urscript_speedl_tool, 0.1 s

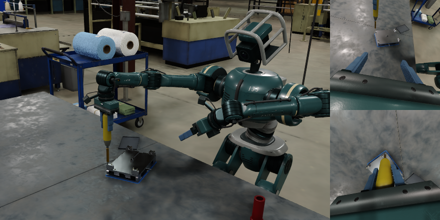R -225 579 1361, 0 100 0, -72 0 69, 34. L 114 521 1183, -57 63 53, 69 0 73, 90. Base. Camera 816, 1 34 94, 100 -3 0

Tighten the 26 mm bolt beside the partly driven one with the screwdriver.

speedl(in_tool([-0.003, -0.001, 0.015, 0.00, 0.00, 0.00]), a=5) # right
rq_move(255) # right
speedl(in_tool([0.000, 0.000, 0.000, 0.00, 0.00, 0.00]), a=5) # left
rq_move(46) # left
set_base([0.000, 0.000, 0.00])
